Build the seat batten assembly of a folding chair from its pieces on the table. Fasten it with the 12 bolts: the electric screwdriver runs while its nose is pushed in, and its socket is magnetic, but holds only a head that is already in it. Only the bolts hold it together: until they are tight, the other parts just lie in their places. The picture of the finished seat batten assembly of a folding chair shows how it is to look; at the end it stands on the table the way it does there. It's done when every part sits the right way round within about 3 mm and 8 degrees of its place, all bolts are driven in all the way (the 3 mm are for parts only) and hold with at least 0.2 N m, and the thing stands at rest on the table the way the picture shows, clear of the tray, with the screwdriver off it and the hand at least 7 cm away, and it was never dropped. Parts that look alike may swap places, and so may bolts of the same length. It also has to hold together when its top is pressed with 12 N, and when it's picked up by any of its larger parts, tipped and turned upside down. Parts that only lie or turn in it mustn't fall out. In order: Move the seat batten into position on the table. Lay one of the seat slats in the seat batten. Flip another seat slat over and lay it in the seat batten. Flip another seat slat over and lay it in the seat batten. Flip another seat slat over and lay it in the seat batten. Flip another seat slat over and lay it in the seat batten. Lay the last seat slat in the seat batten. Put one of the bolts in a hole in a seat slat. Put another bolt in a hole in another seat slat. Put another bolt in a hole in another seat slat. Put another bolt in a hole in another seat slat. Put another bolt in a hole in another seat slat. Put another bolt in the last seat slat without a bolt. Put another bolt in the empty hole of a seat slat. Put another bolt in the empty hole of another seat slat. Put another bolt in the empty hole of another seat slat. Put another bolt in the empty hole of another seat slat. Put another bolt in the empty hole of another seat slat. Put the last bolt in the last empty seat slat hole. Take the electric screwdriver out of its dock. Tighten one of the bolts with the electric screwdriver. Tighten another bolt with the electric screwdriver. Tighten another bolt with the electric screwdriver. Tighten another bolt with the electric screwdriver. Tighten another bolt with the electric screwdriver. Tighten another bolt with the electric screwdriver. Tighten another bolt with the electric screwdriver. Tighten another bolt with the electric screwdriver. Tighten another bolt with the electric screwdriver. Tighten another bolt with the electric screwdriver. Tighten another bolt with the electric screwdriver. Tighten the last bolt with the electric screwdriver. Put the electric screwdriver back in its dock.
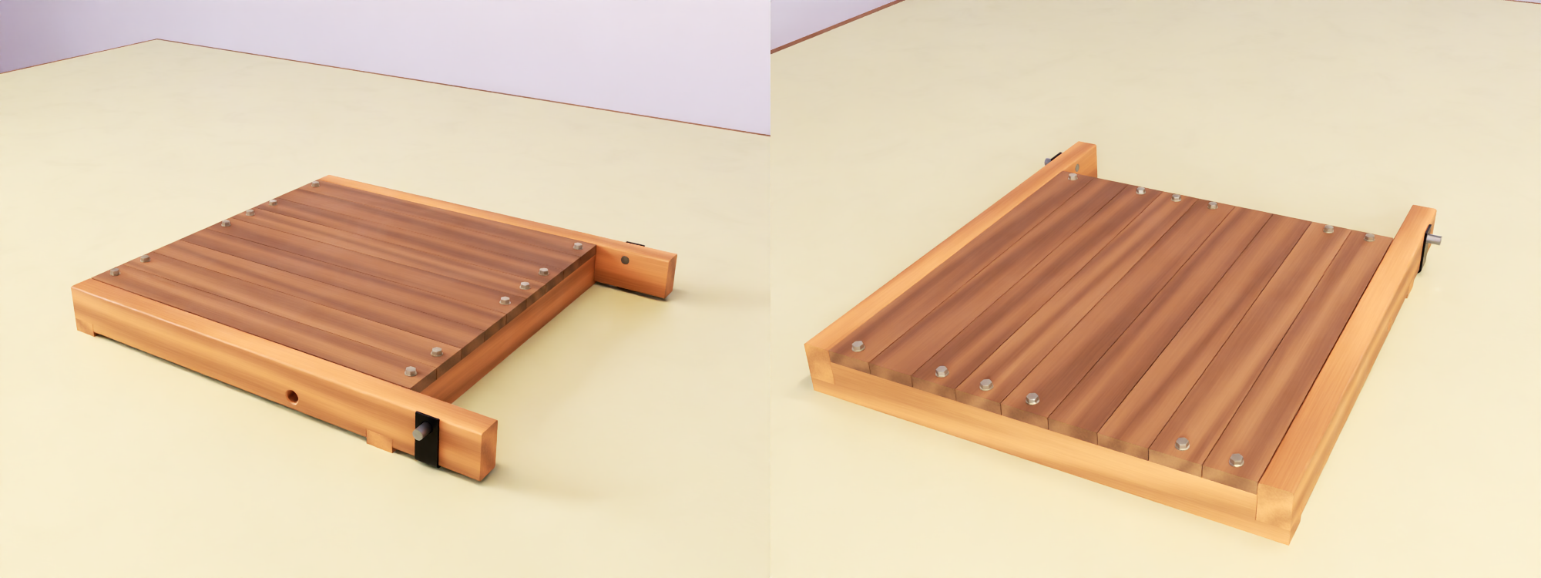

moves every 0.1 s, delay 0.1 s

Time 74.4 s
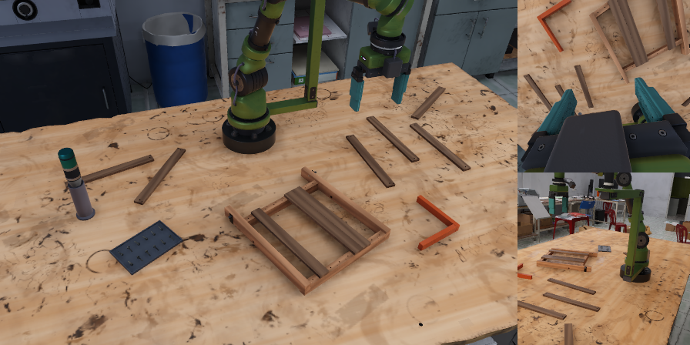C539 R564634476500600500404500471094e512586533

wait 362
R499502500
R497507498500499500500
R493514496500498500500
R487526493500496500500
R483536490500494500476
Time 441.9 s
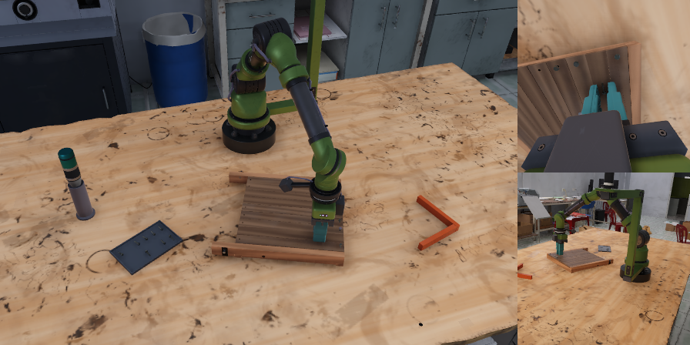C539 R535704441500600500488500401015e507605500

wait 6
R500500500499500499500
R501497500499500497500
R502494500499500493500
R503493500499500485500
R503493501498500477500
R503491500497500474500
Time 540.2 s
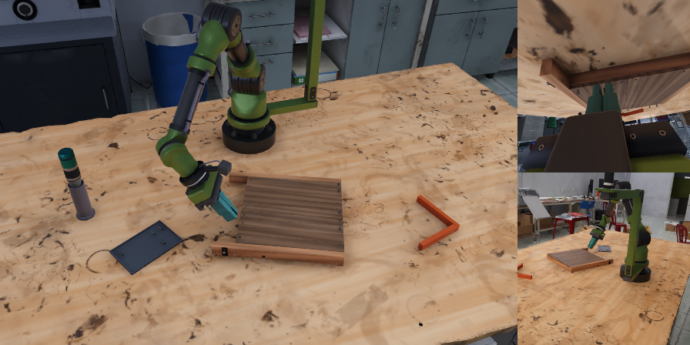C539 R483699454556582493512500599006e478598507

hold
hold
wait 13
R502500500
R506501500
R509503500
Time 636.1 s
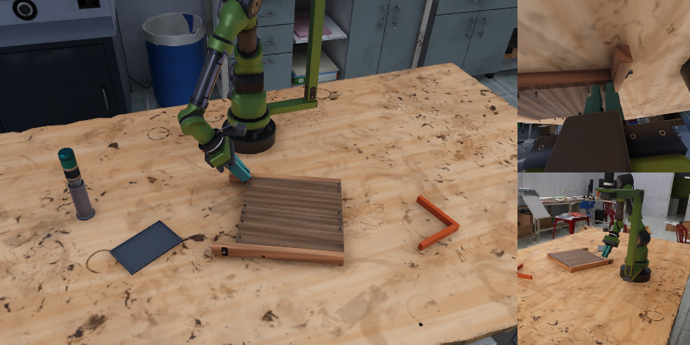C539 R491701494557582505491500600010e490589519

hold
hold
hold
hold
hold
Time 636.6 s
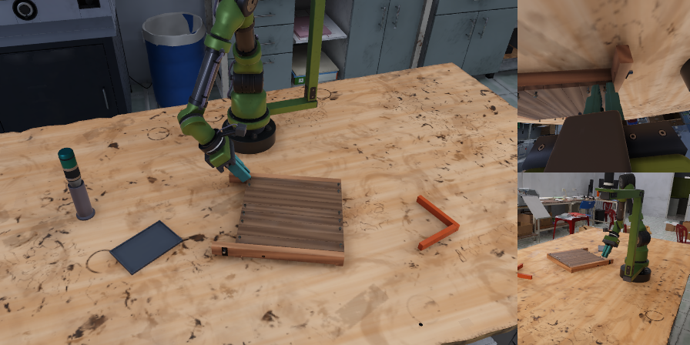C539 R491701494557582505491500600010e488589521

hold
hold
hold
hold
hold
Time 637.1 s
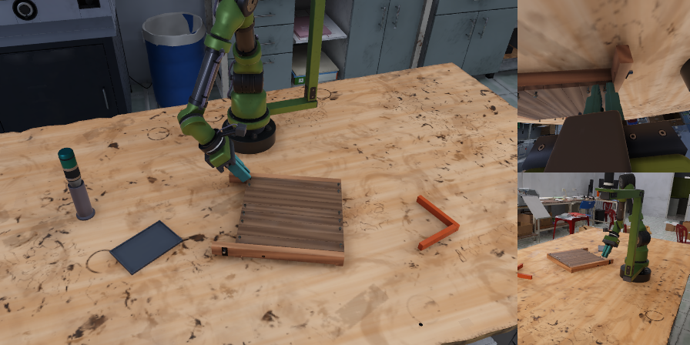C539 R491701494557582505491500600010e488589521

hold
hold
hold
hold
hold
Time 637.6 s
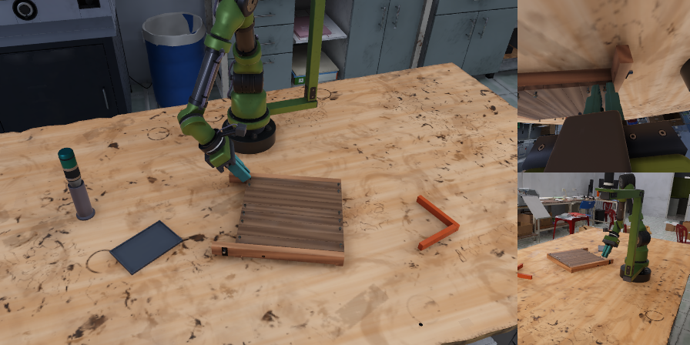C539 R491701494557582505491500600010e488589521

hold
hold
hold
hold
hold
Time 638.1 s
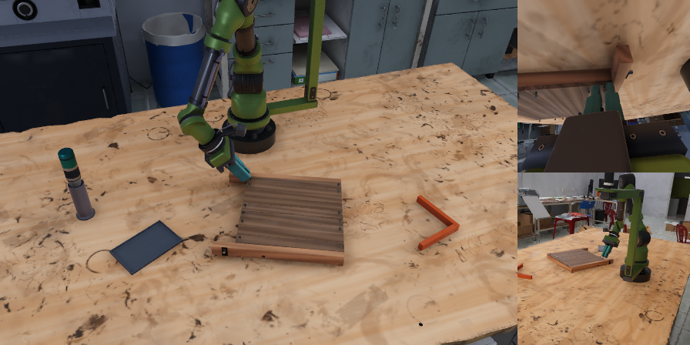C539 R491701494557582505491500600010e488589521

hold
hold
hold
hold
hold
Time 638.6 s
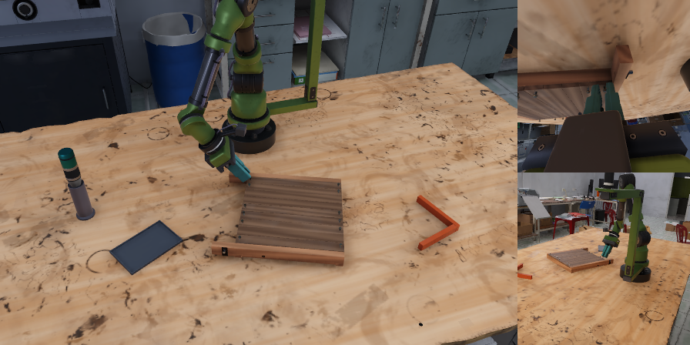C539 R491701494557582505491500600010e488589521

hold
hold
hold
hold
hold
